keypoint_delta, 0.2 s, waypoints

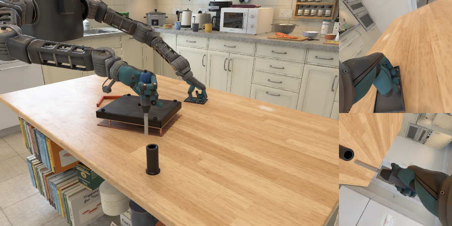R -61 261 717, 23 31 -92, 97 4 25, 0, tips 63 97 79, 21 39 82, 6 32 67, -11 35 70. L 147 518 1407, -3 99 -13, -98 0 18, 2, tips 17 -34 106, 18 -60 108, 7 -44 74, -10 -40 66. Base. Camera 521, 0 38 92, 100 1 0

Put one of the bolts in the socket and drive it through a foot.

R500499500500501499500501499t501499501i500500496m499502496r499502497 L502500499496500501504500499t500500500i500500500m500500500r500500500 B500500500
